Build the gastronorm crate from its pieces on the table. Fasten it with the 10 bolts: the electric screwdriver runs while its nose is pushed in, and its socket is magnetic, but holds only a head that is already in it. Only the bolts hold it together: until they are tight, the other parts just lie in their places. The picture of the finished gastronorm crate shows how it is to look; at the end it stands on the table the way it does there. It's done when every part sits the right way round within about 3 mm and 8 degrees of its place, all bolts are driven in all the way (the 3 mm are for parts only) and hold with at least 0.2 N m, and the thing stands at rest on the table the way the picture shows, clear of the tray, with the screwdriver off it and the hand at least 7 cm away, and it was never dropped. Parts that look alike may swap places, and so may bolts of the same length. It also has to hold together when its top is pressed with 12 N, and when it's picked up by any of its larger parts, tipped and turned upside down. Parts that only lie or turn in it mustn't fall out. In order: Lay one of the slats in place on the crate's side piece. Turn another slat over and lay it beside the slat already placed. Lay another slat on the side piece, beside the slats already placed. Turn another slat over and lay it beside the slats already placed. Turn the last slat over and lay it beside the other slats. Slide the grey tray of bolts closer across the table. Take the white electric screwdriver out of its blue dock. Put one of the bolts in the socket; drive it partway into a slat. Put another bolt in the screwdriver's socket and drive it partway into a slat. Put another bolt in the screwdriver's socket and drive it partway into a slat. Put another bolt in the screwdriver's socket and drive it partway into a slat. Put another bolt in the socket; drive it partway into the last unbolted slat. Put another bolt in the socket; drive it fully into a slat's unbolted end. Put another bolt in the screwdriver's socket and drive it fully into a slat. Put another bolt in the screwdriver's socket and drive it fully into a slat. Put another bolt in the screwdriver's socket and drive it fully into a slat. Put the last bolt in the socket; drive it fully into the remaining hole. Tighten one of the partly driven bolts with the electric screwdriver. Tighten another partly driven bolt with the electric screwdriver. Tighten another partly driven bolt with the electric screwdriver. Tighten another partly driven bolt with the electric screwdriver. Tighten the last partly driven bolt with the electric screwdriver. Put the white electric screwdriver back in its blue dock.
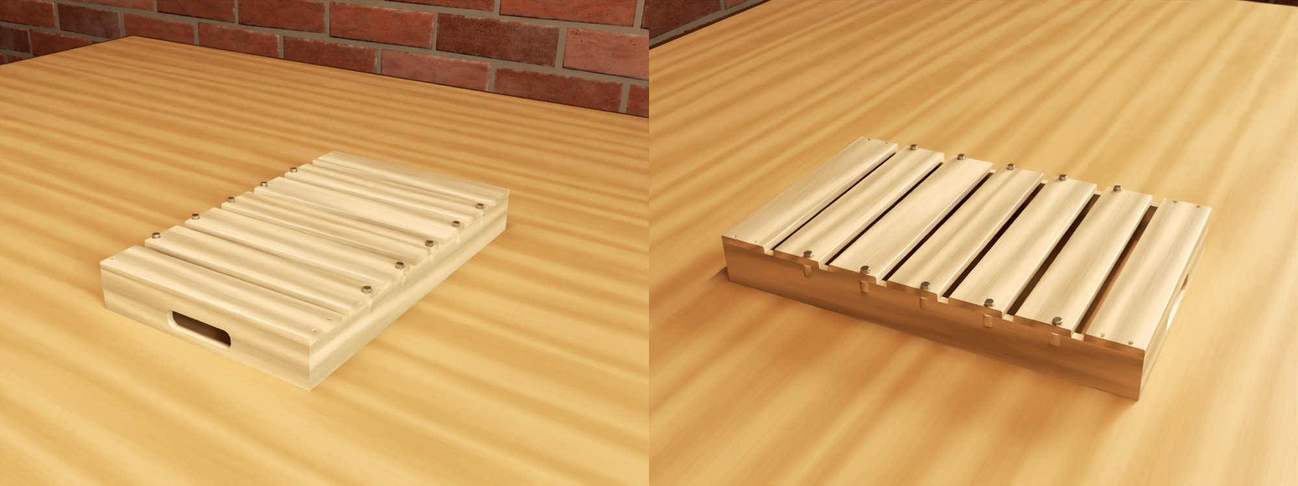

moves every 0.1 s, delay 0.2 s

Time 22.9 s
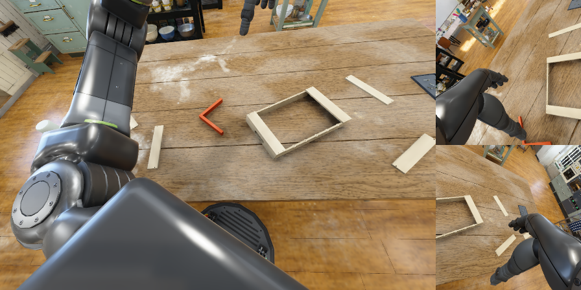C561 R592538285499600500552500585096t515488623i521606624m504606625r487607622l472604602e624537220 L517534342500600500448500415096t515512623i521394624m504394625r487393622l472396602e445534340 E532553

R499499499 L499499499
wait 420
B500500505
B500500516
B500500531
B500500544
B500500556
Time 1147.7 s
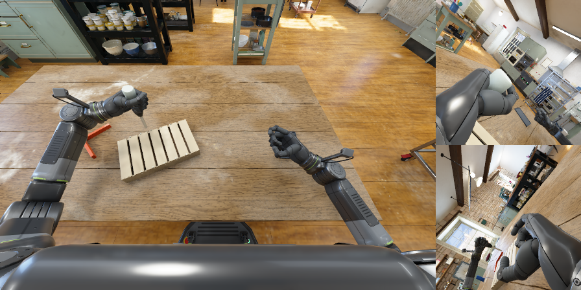C558 R543600320402479494494500600030t516516607i516578607m506544574r490540566l479539559e607612223 L442582347596503473473517405000t535437603i520463569m505465569r491469564l478470562e386601261 E500553

L494498507497500493500m500489490
L497501504498500497500
L499502501
L500502500500500500500
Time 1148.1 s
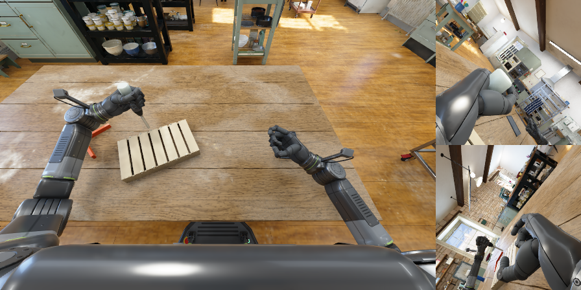C558 R541598318403479494493500600030t516516607i516578607m506544574r490540566l479539559e606610221 L437579347596490474476515404000t535437603i520463569m505465569r491469564l478470562e388601260 E500553

hold
L501500500l500489484
hold
hold
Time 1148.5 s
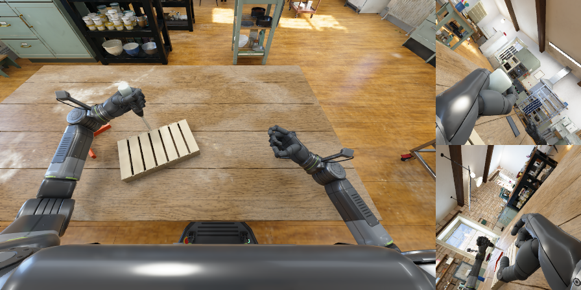C558 R543600320402479494494500600030t516516607i516578607m506544574r490540566l479539559e607612223 L439582350596489474475515404000t535437603i520463569m505465569r491469564l479470562e390604263 E500553

L500499499r498488490
hold
hold
hold
Ll499489485
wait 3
L501499500
L501500500
L502502499m500489491
L502503499r499488490
L502502499
L501502500
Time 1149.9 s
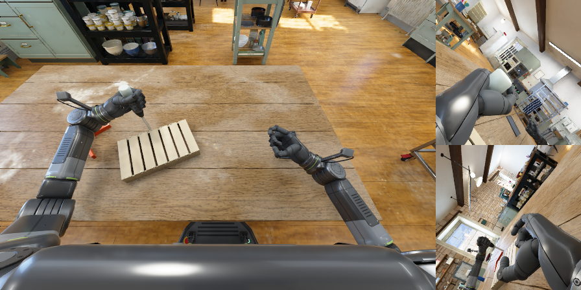C558 R543600320402479494494500600030t516516607i516578607m506544574r490540566l479539559e607612223 L439583350596490473475515404000t535437603i520463569m506465569r491469564l478470562e390604263 E500553

L500501500
hold
L500499499
Ll500489485
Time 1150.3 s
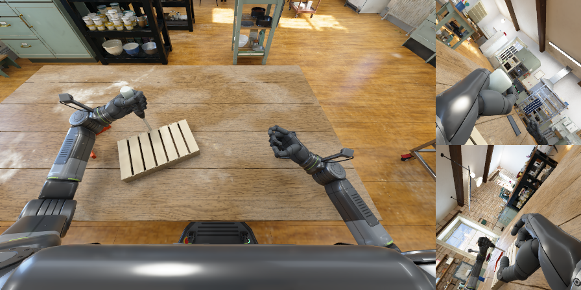C558 R543600320402479494494500600030t516516607i516578607m506544574r490540566l479539559e607612223 L439584350596489474475515404000t535437603i520463569m506465569r491469564l478470562e390605263 E500553

hold
hold
hold
hold
